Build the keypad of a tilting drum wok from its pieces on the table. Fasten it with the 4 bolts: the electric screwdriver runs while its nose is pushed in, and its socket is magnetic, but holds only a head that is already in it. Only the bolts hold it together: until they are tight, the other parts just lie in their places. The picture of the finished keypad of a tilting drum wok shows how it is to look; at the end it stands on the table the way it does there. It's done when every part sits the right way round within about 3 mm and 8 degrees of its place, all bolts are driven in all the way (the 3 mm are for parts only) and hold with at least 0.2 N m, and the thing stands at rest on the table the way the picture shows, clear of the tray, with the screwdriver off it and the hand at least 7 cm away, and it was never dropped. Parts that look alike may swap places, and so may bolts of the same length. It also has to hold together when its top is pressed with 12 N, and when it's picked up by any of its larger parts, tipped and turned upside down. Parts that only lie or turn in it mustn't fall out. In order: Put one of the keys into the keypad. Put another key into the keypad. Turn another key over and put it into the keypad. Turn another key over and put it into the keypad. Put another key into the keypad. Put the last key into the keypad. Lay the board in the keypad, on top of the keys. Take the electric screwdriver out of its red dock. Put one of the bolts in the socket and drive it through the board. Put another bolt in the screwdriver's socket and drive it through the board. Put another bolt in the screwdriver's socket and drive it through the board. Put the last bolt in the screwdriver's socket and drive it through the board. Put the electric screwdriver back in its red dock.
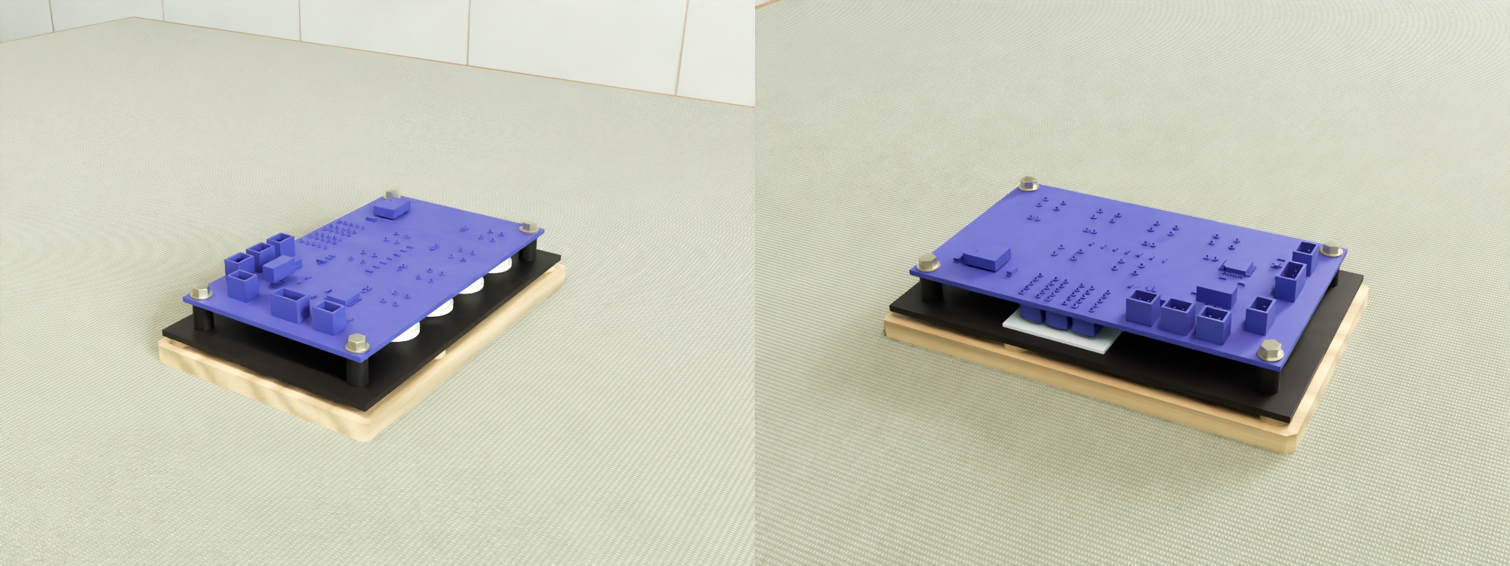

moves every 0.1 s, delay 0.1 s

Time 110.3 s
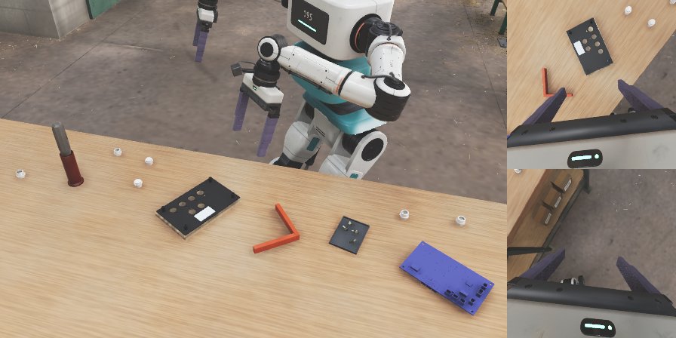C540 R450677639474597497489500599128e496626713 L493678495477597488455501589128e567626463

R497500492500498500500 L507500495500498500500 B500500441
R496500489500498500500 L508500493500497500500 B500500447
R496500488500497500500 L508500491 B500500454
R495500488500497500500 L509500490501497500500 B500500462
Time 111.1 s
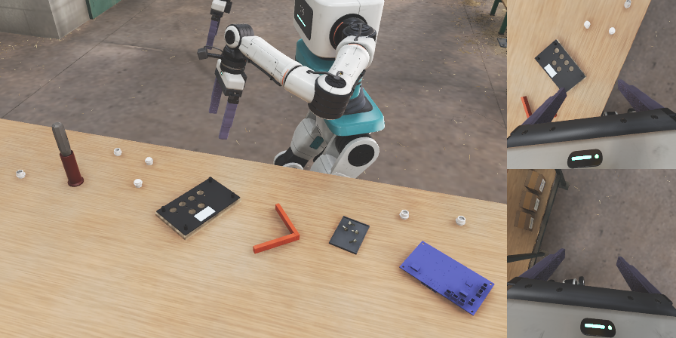C540 R460677661474597501506500600128e515625723 L475677511475597493473500596128e546626465

R492500486500497500500 L511501488500496500500 B506500499
R494500488500497500500 L509501490 B518500500
R495501493 L504501494500499500500 B531500500
R496502496 L500501497500499499500 B541500500
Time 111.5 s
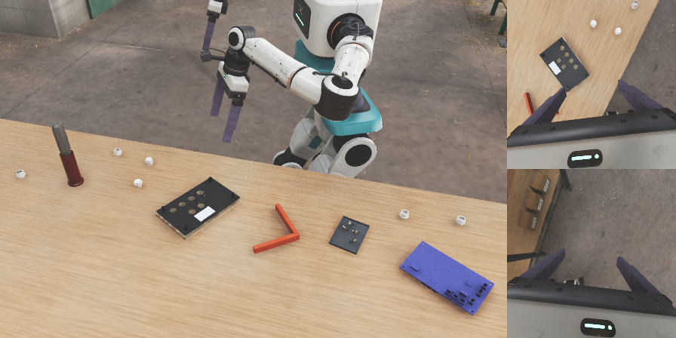C540 R453677656474597500502500600128e504626719 L475677506474596492469500595128e544626462

B550500500
L500500500 B557500500
B561500500
B563500500
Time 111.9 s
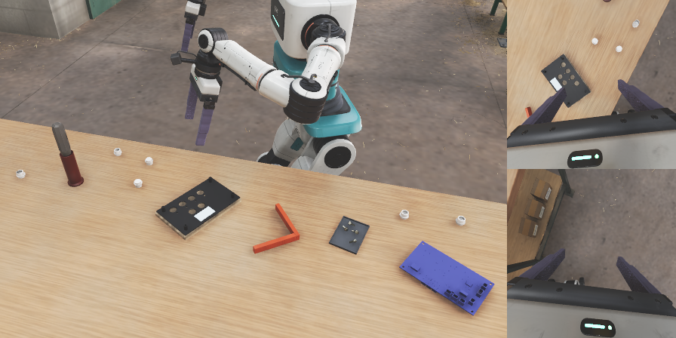C540 R433677652474597500502500600128e486626716 L456677503475596492468500595128e527626459

B562500500
B559500501
B553500501
B544500500
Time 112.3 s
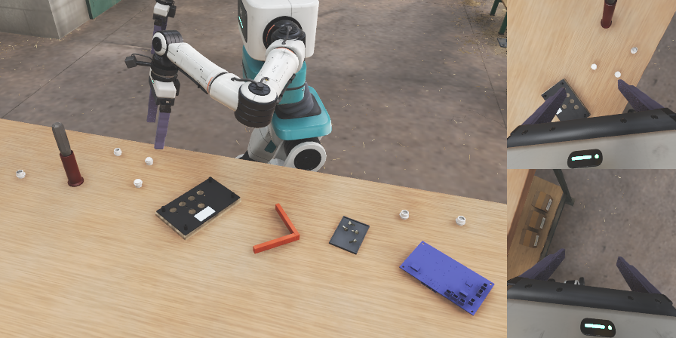C540 R402678647474597500502500600128e453626711 L425678498476597491468500595128e494626454

B534500500
B523500500
B511500500
B502500503
